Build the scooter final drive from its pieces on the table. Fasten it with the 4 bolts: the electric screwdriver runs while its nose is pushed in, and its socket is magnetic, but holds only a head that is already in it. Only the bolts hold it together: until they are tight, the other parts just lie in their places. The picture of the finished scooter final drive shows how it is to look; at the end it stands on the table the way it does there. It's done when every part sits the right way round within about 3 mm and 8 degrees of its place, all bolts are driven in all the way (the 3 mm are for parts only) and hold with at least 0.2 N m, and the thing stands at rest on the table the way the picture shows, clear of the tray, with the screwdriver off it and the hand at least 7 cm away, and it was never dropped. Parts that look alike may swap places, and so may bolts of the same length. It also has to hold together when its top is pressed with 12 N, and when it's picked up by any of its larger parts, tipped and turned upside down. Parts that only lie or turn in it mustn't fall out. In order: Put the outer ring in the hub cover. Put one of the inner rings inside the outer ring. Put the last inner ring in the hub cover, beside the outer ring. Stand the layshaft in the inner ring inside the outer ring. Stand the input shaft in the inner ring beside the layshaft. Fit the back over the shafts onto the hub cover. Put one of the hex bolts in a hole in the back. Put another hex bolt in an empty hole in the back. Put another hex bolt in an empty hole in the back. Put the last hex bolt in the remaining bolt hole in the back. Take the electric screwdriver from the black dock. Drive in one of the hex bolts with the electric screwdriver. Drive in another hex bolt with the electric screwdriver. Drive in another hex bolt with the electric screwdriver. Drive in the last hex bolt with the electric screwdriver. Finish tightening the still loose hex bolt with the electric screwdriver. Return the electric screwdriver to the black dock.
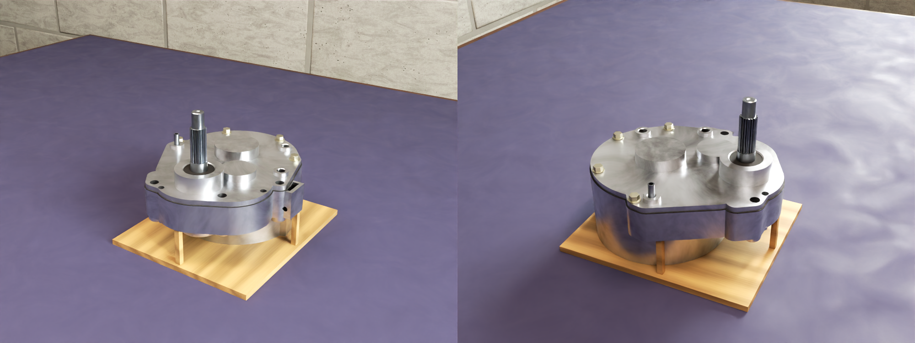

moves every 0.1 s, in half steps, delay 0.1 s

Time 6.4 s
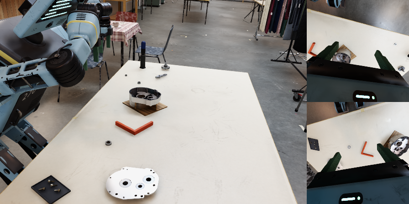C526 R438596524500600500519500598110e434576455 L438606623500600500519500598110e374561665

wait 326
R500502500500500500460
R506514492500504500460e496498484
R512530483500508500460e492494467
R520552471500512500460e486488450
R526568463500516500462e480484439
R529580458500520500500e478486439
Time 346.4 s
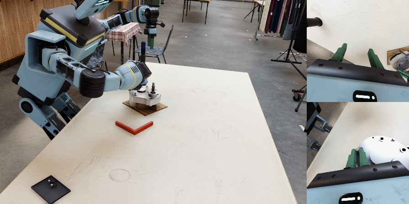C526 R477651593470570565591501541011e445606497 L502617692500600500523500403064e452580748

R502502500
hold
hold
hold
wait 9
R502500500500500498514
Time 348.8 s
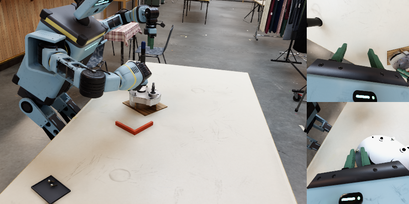C526 R477652593471570565591500541018e445606497 L502617692500600500523500403064e452580748

hold
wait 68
R498496500
R498484500
R500470500
R500460500
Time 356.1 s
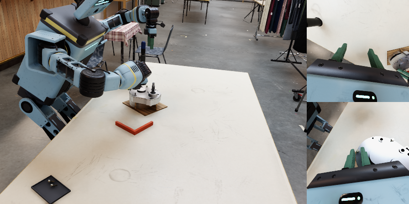C526 R477648593471570565591500541018e445604497 L502617692500600500523500403064e452580748

R500456500
R500462500
R498474500
R498488500
R500496500
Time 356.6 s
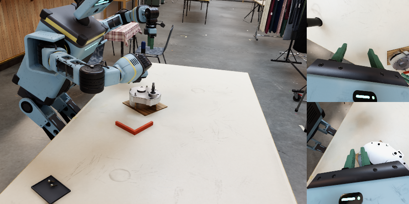C526 R476640593471570565591500541018e445601497 L502617692500600500523500403064e452580748

hold
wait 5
B496500500
B486500500
B472500500
B458500500
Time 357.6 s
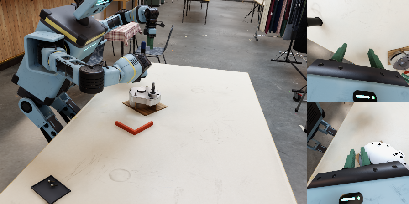C526 R472640594470570565591501541018e439601498 L497618693500600500523501403064e446580749

B448500500
B443500500
B442500500
B446500500
B454500500
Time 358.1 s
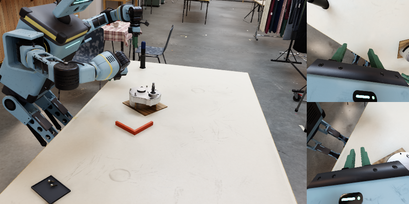C526 R444640600471570565591500541018e410601504 L469617698500600500523500403064e417580755

B464500500
B479500500
hold
hold
hold
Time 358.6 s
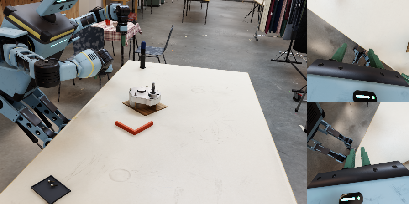C526 R431640602471570565591500541018e400601506 L456617701500600500523500403064e406580757

hold
hold
hold
hold
hold
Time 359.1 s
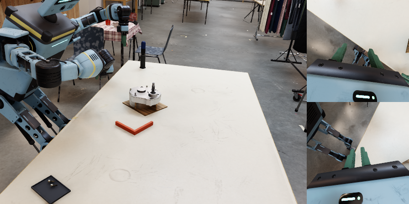C526 R432640602471570565591501541018e400601506 L457617701500600500523500403064e407580757

hold
hold
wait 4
R500500498500500500497
R498502482494510508500
R497504460486524518500
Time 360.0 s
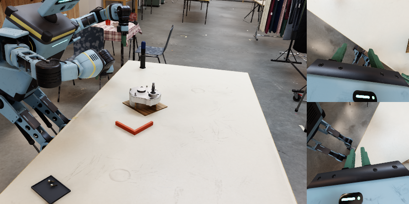C526 R431640600471571564592503538015e399600505 L457617701500600500523500403064e407580757

R494506440479536525500
R492508428476544530500
R493508424475548533500
R493508424475548533500e455474467
R495508425476550530500 Le500500500
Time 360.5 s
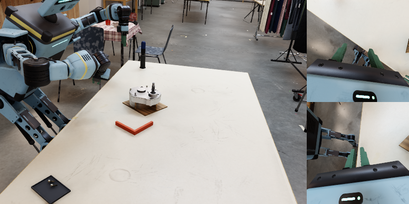C526 R430642584475576560595531500015e388595495 L457617701500600500523500403064e406579757

R493510426476552530500e456478471
R493512426477552532500
R495504425478552528500
R493508424478554528500
R491508424478554528500
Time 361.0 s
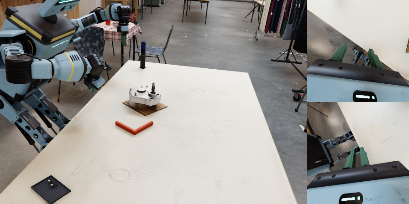C526 R428644563481583553570549449015e375590488 L457617701500600500523500403064e407580757

R493510424480554527500
R494510421481554525500e457490483
R496508421481556523500
R497506423481556523500
R494506421483558522500
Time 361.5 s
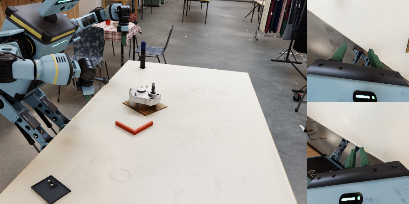C526 R426646542487588546521548415015e364589483 L457617701500600500523500403064e407580757

R494506421483558522500
R493508424484558520500
R493510426486560520500
R493508424486560520500
R493506424486558518500e470496495
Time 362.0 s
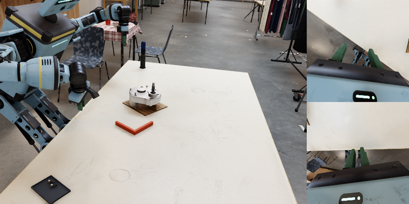C526 R425648521493592539463534414015e353590481 L457617701500600500523500403064e407580757

R493506424487560515500
R492506422487562515500
R492510422489562515500
R494506421491562512500
R492506422491562512500
